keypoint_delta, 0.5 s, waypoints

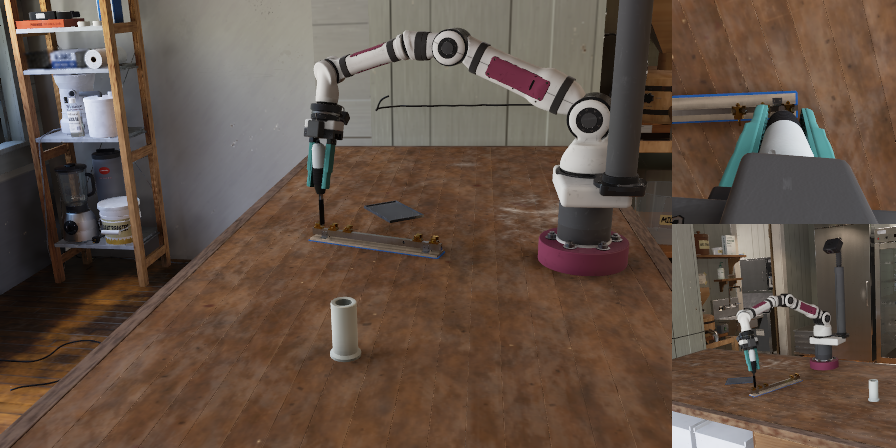R -55 381 1478, -15 97 -21, -81 0 58, 30. Camera 516, -1 31 95, 100 4 0

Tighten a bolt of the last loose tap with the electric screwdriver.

R501500500474501518523500483
